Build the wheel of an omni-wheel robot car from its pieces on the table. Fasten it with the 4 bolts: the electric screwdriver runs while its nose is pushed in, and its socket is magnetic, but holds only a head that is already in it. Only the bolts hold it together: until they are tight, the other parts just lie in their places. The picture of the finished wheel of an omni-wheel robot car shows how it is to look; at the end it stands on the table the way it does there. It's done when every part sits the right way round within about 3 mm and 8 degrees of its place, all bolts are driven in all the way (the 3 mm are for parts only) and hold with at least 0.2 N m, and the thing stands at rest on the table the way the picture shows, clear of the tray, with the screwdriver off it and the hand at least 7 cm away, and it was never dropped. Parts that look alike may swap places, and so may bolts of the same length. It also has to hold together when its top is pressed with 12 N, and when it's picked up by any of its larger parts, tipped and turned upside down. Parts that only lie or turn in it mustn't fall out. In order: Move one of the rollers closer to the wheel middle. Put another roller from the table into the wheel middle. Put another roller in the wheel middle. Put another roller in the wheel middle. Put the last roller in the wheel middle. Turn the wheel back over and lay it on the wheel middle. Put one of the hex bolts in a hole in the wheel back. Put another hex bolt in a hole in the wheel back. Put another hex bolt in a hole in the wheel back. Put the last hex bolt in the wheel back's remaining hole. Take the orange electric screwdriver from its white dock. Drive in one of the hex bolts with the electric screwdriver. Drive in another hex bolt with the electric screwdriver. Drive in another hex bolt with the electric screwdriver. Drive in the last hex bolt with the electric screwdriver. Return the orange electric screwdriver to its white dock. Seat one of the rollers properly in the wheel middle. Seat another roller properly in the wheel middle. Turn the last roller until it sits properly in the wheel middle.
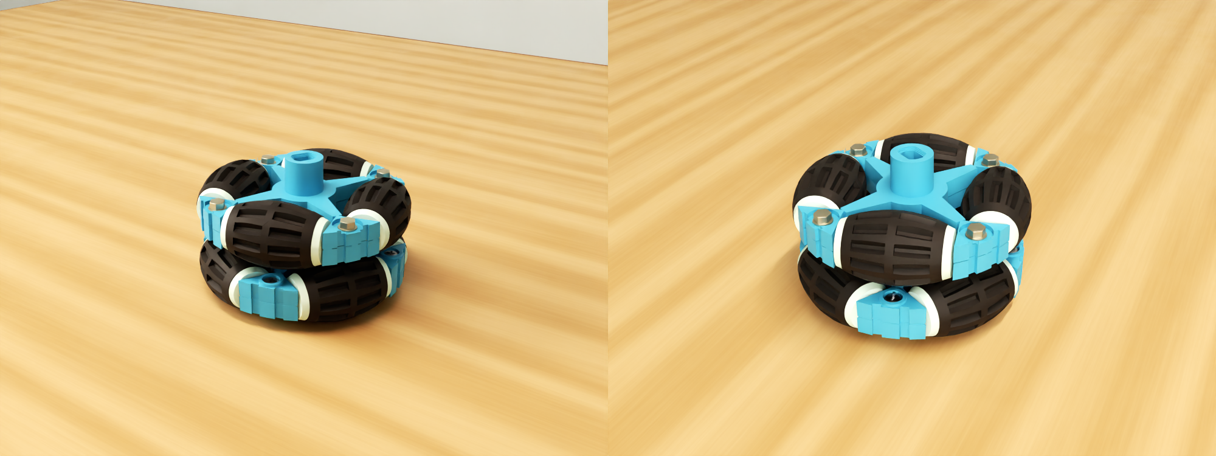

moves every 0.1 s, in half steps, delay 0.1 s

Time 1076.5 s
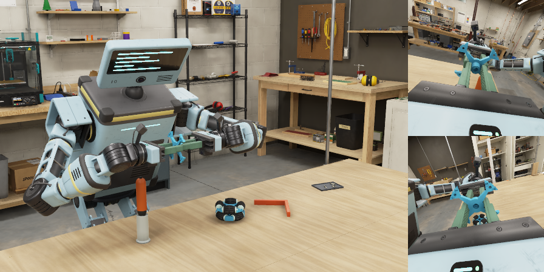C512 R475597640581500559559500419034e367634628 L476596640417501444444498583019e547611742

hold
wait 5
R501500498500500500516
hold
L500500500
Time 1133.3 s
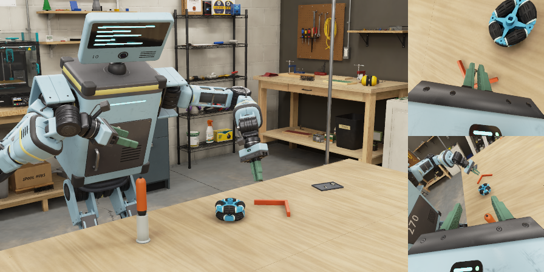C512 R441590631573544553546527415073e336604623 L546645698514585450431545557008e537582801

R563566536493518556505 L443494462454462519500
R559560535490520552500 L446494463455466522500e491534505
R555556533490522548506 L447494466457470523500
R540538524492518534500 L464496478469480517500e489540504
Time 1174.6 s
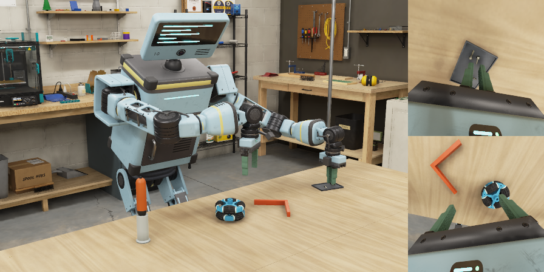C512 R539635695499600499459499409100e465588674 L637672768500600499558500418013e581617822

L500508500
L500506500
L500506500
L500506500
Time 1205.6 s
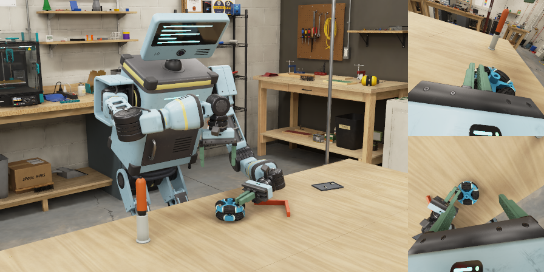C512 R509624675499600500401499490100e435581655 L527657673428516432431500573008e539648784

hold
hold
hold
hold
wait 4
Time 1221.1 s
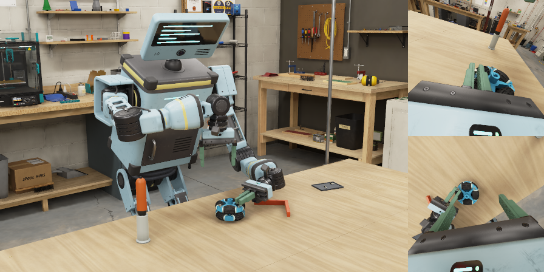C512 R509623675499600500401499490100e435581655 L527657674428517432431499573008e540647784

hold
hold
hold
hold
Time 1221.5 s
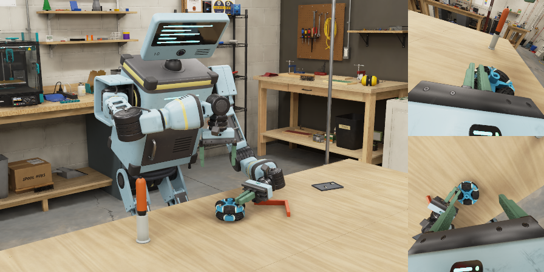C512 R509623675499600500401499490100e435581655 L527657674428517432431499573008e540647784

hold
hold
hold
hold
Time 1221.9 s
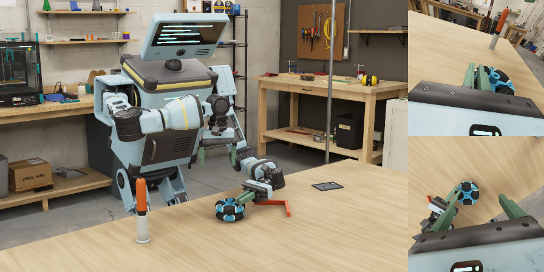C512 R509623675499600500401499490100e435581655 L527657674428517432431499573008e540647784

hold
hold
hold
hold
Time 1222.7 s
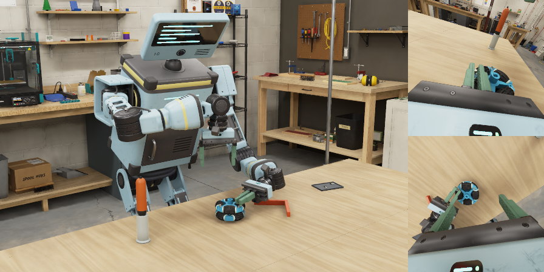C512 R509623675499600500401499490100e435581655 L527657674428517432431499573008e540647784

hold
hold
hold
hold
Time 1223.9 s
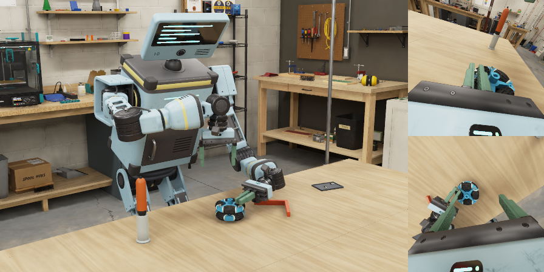C512 R509623675499600500401499490100e435581655 L527657674428517432431499573008e540647784

hold
hold
hold
hold
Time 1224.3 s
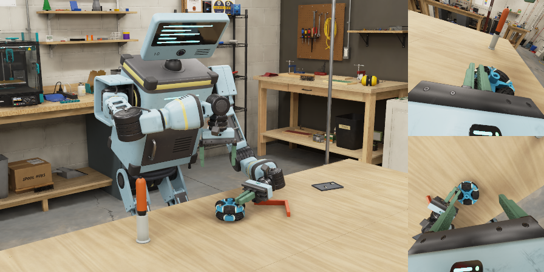C512 R509623675499600500401499490100e435581655 L527657674428517432431499573008e540647784

hold
hold
hold
hold
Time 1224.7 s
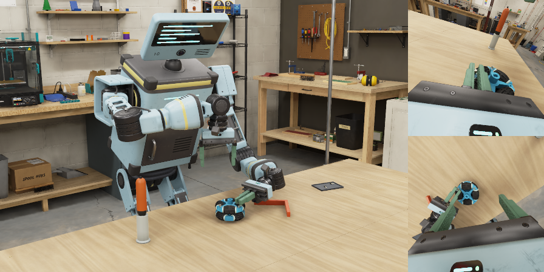C512 R509623675499600500401499490100e435581655 L527657674428517432431499573008e540647784

hold
L500498500
hold
L501498498
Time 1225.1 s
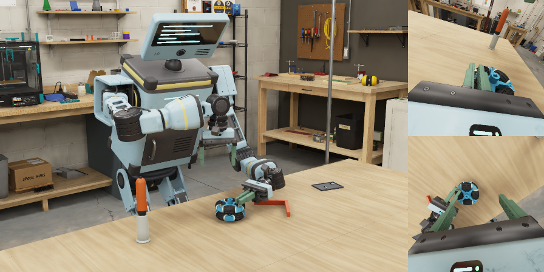C512 R509623675499600500401499490100e435581655 L527656674428517432431499573008e540647784

hold
L503500499
L502502501
L500502500
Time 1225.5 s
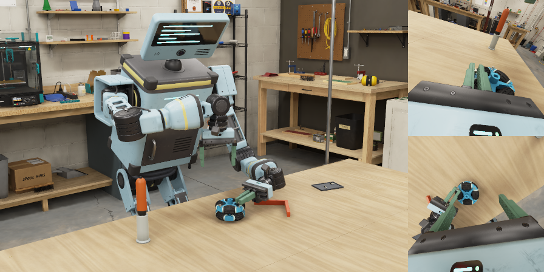C512 R509623675499600500401499490100e435581655 L527656673428517432431499573008e540647784

L500504500
hold
L500504500
L500506500
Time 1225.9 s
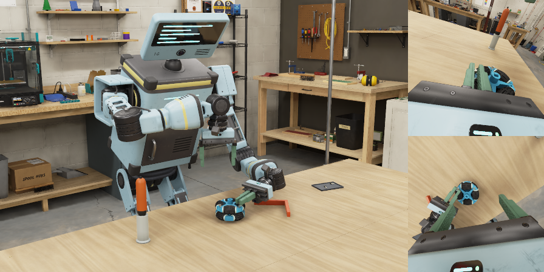C512 R509623675499600500401499490100e435581655 L527657673428517432431499573008e540647784

L500500500
hold
hold
hold
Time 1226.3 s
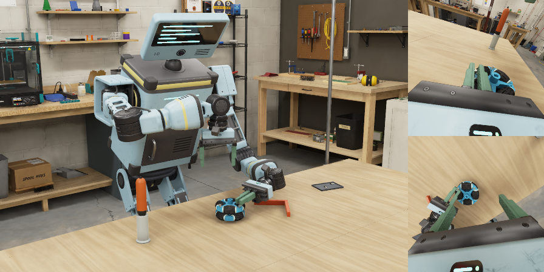C512 R509624675499600500401499490100e435581655 L527657673428517432431499573008e540647784

hold
hold
hold
hold
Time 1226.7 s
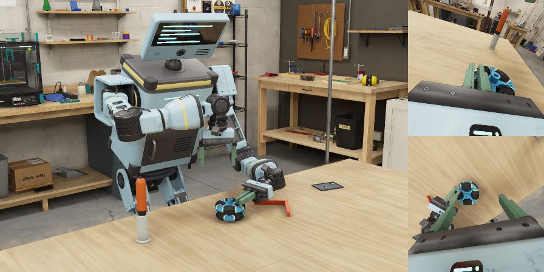C512 R509623675499600500401499490100e435581655 L527657673428517432431499573008e540647784

hold
hold
hold
hold
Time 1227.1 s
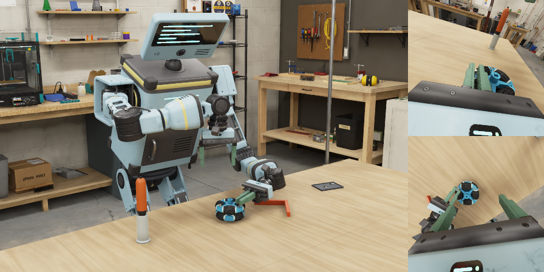C512 R509623675499600500401499490100e435581655 L527657673428517432431499573008e540647784

hold
hold
hold
hold
hold
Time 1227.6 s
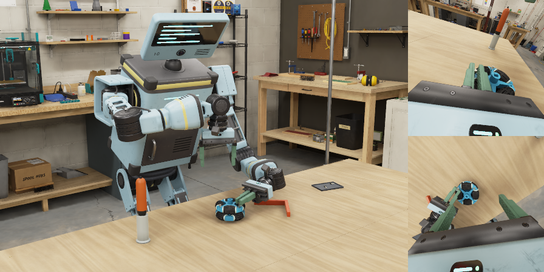C512 R509623675499600500401499490100e435581655 L527657673428517432431499573008e540647784

hold
hold
hold
hold
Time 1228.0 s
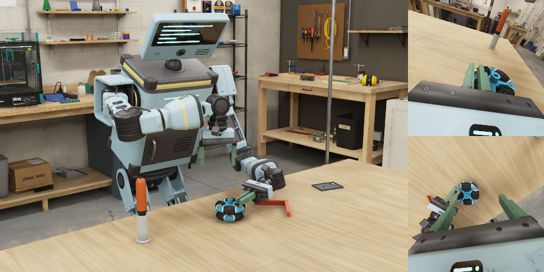C512 R509623675499600500401499490100e435581655 L527657673428517432431499573008e540647784

hold
hold
hold
hold
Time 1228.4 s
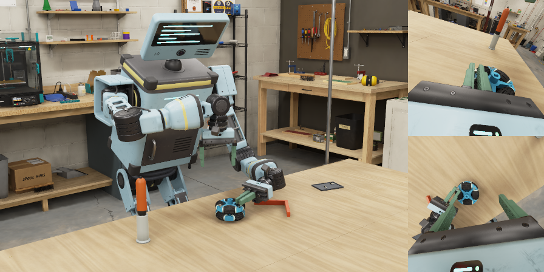C512 R509623675499600500401499490100e435581655 L527657673428517432431499573008e540647784

hold
hold
hold
hold
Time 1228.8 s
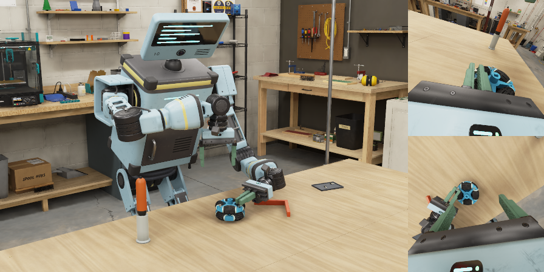C512 R509623675499600500401499490100e435581655 L527657673428517432431499573008e540647784

hold
hold
hold
hold
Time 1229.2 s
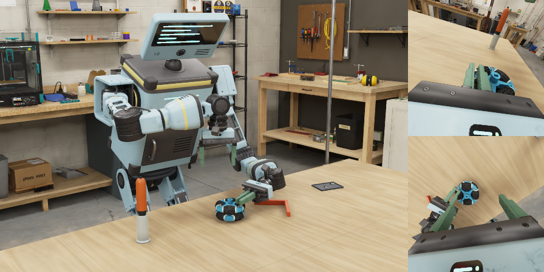C512 R509623675499600500401499490100e435581655 L527657673428517432431499573008e540647784

hold
hold
hold
L500498500
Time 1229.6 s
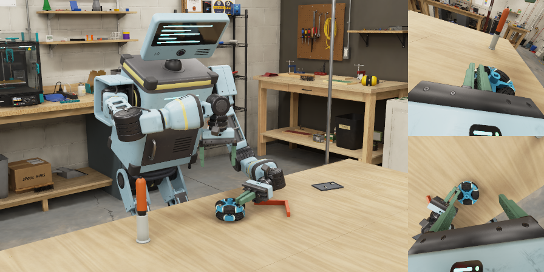C512 R509623675499600500401499490100e435581655 L527657673428517432431499573008e540647784

L498498499
L498498499
L498500499
L498502499
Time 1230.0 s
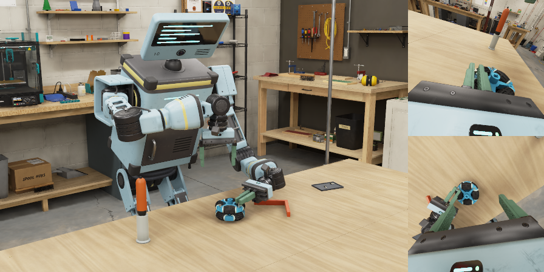C512 R509623675499600500401499490100e435581655 L527656673428517432431499573008e540647784

hold
L500502500
L500504500
hold
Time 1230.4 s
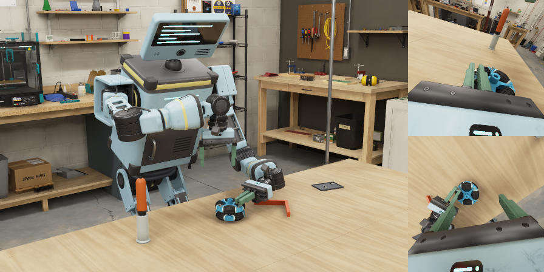C512 R509623675499600500401499490100e435581655 L527657673428517432431499573008e540647784

L500504500
L500504500
L500504500
hold
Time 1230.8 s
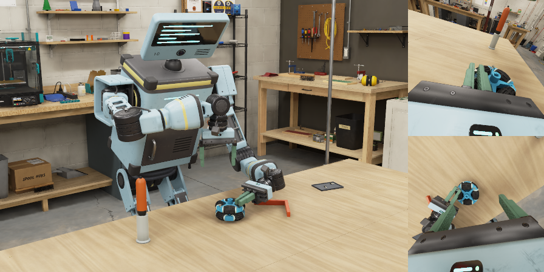C512 R509623675499600500401499490100e435581655 L527658673428517432431499573008e540647784

hold
hold
hold
L500500500498500499515
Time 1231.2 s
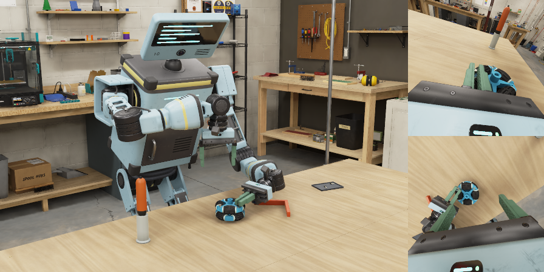C512 R509623675499600500401499490100e435581655 L527658673428517432431499573008e540647784

L500500500498500499506
hold
hold
hold
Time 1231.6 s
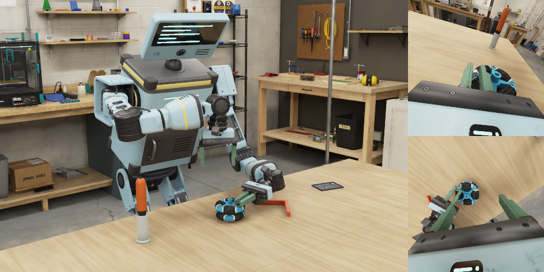C512 R509623675499600500401499490100e435581655 L527658673428517432431500573014e540647784

hold
hold
hold
hold
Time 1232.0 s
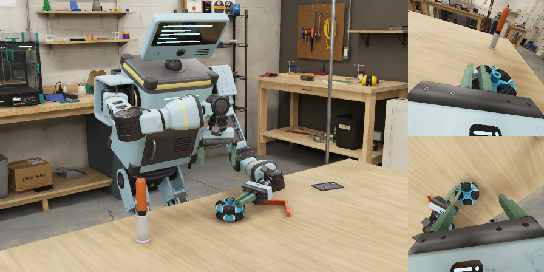C512 R509623675499600500401499490100e435581655 L527658673428517432431500573014e540647784

hold
hold
hold
hold
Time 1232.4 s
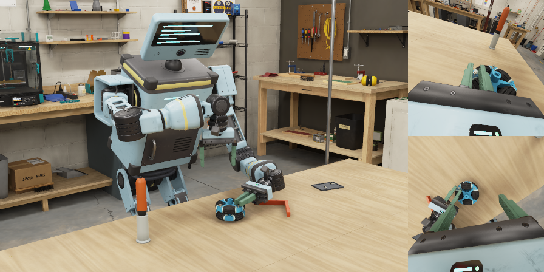C512 R509623675499600500401499490100e435581655 L527658673428517432431500573014e540647784

hold
hold
hold
hold
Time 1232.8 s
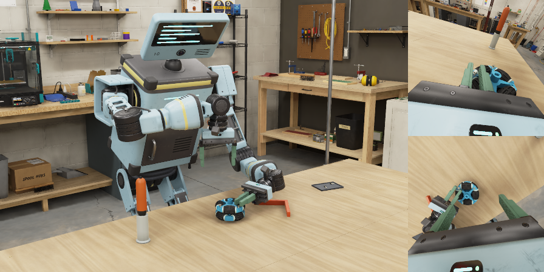C512 R509623675499600500401499490100e435581655 L527658673428517432431500573014e540647784

hold
hold
hold
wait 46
L500496500
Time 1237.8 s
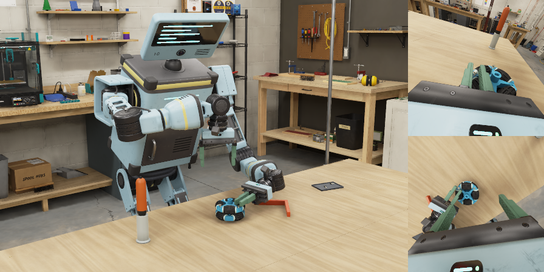C512 R509623675499600500401499490100e435581655 L527658673428517432431500573014e540647784

L502480501503500499500
L507466505503500497500
L525464522503500493500
L546472540505500489500
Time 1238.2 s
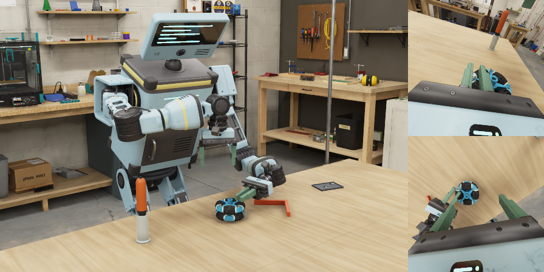C512 R509623675499600500401499490100e435581655 L528653674429519433431500573014e541647784

L564484554509502484500
L572496565513502481504
L576502566513502480500e549482548
L577508569514504478500
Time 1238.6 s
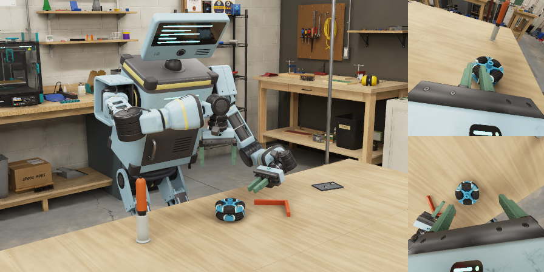C512 R509623675499600500401499490100e435581655 L542650687432533435432503573018e552644794

L578508571515504476500
L578508571516504474500
L579508570516504474500
L582506571517504472500e541466540
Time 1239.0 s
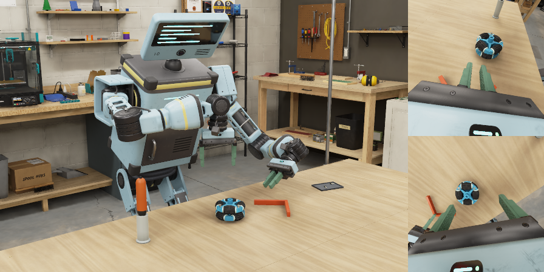C512 R509623675499600500401499490100e435581655 L559652703438553442435507575018e563638805

L582506573518504473500
L580508572518506473500
L580508572519506471500
L580508572521506472500
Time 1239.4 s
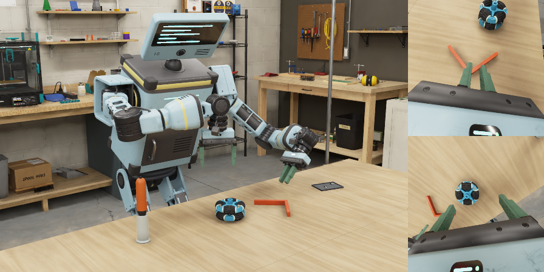C512 R509623675499600500401499490100e435581655 L577653719450572452439510579018e572630814

L580506572520506474500
L582506573520506474504
L582504571520506474500e520464524
L580504570520508474500
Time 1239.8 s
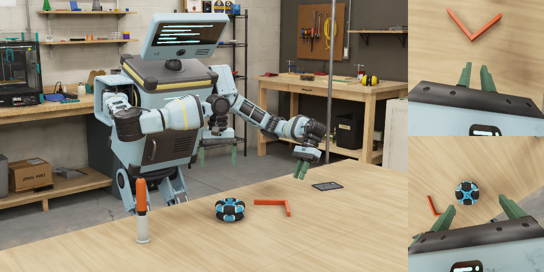C512 R509623675499600500401499490100e435581655 L595655735464587467445509583022e579620822

L580504570519508476500
L580504570519506476500
L580504572519506478500
L580506572518506479503
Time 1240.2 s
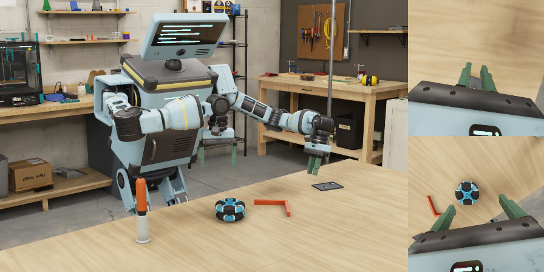C512 R509624675499600500401499490100e435581655 L612656751480596482451506587022e583612827

L579518570518506479500
L574528565517506481496
L561540555513504486500e498502504
L548544541509502489500
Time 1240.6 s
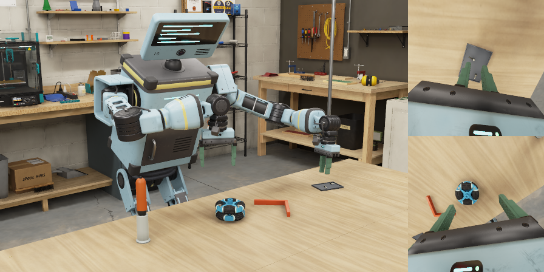C512 R509623675499600500401499490100e435581655 L629660766493600495456502590021e585607830

L532544527508502491500
L521536516506502492500
L509522508
hold
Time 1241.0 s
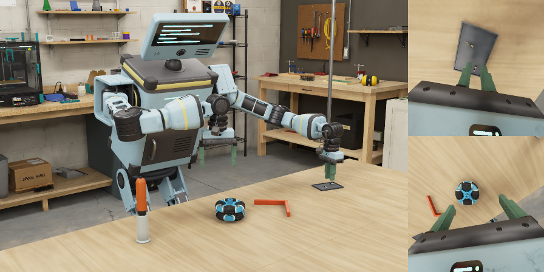C512 R509623675499600500401499490100e435581655 L635669772499600500457500590021e584609829

hold
hold
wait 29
L500502500500500500492
L500506500
